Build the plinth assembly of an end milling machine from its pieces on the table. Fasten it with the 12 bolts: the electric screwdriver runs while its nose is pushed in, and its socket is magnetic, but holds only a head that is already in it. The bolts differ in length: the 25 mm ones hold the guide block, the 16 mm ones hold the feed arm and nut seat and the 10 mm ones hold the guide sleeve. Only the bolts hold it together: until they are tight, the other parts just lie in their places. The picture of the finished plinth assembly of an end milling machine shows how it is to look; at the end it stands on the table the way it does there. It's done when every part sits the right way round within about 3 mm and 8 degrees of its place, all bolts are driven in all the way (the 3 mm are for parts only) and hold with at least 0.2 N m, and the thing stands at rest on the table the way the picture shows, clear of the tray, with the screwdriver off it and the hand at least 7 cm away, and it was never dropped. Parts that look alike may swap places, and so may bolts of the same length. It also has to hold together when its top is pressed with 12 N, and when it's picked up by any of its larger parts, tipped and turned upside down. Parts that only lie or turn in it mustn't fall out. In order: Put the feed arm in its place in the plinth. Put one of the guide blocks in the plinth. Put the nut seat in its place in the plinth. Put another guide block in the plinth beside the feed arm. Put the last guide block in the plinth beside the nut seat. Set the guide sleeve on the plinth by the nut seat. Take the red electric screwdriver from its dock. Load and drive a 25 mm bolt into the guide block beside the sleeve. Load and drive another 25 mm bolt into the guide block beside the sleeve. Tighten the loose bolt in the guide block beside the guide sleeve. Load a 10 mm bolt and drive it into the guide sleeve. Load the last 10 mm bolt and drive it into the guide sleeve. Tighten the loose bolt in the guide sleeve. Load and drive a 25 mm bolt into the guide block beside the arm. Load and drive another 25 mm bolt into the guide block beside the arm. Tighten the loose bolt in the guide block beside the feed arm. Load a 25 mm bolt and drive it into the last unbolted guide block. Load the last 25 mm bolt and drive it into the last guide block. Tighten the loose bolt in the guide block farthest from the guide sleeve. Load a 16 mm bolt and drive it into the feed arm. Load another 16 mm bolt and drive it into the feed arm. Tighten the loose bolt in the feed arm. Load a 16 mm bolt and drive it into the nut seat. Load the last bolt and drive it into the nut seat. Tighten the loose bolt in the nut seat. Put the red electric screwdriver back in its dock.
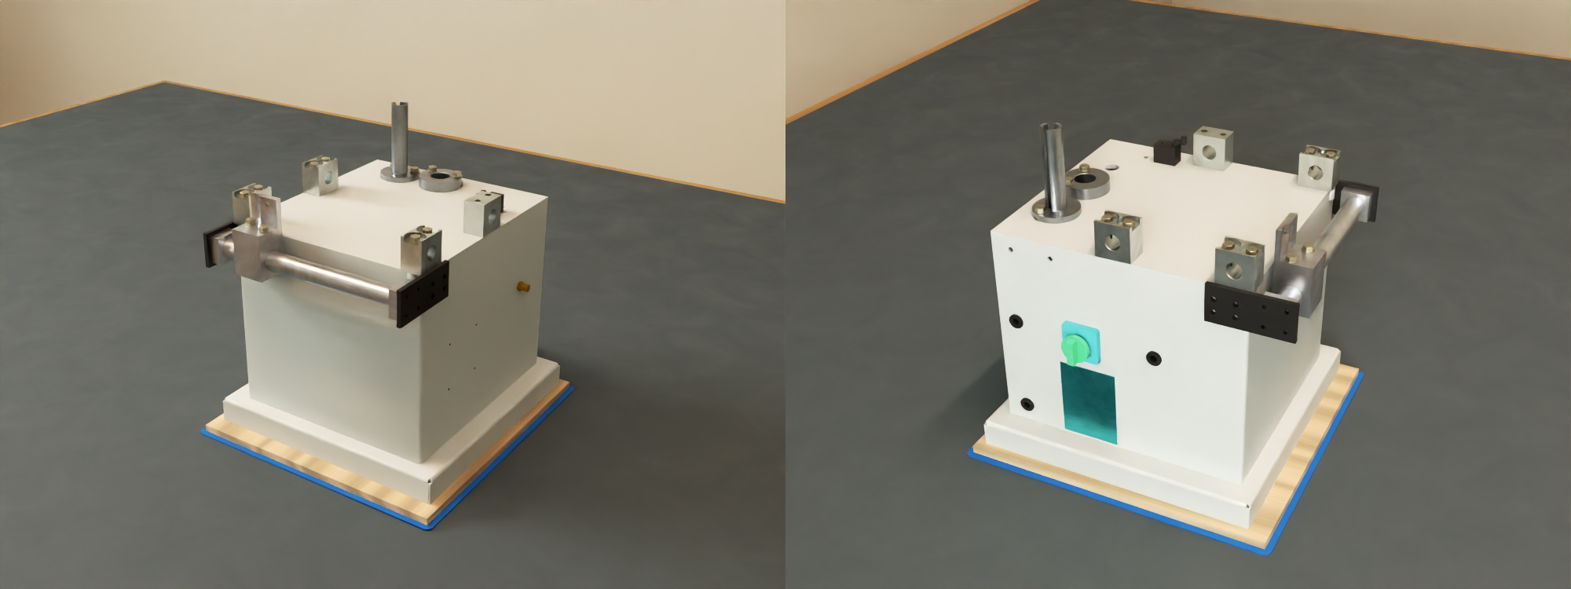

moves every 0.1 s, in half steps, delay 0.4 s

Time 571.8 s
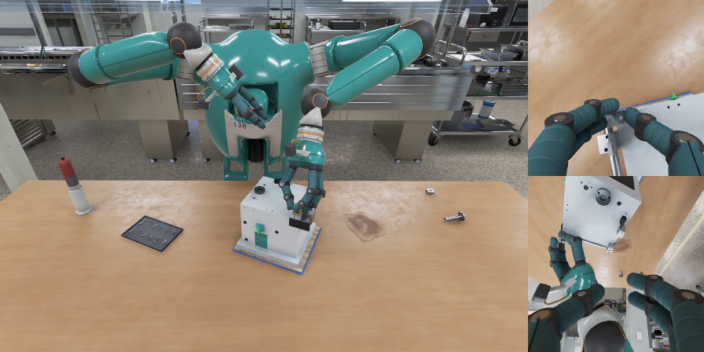C533 R497569417567574498495507600024t500479645i512520647m488521647e389546442 L519607383482583448425523562010t500517645i512495645m488484647e590528444

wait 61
L500502500
L500504500501500502500
L500506500
L500506500501500502500
L500506500501500502500
L500506500
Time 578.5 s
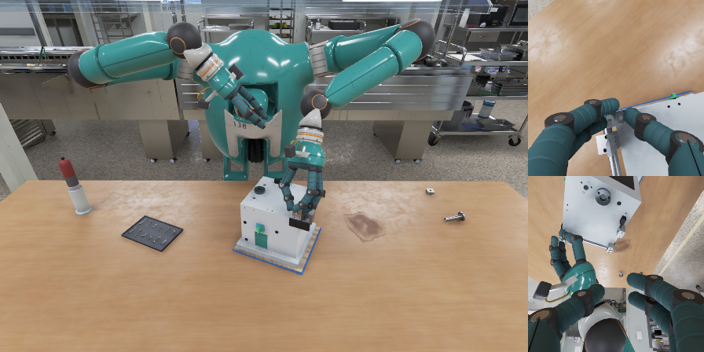C533 R497569417567574498495507600024t500479645i512520647m488521647e389546442 L519608383482584448425523563010t500517645i512495645m488484647e590529444

L500506500
L498506501
L498506501
hold
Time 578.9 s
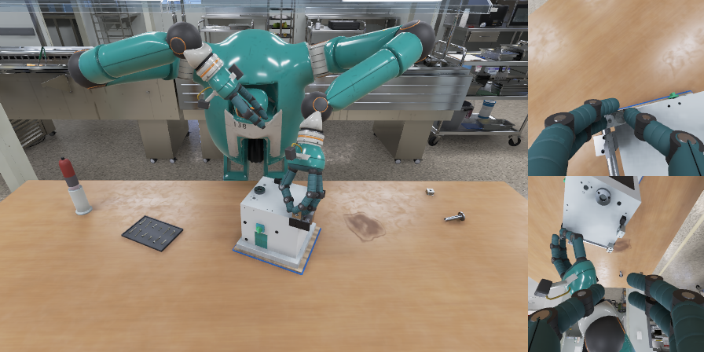C533 R497569417567574498495507600024t500479645i512520647m488521647e389546442 L519609383481584449425521563010t500517645i512495645m488484647e591530444

L500502500
hold
hold
hold
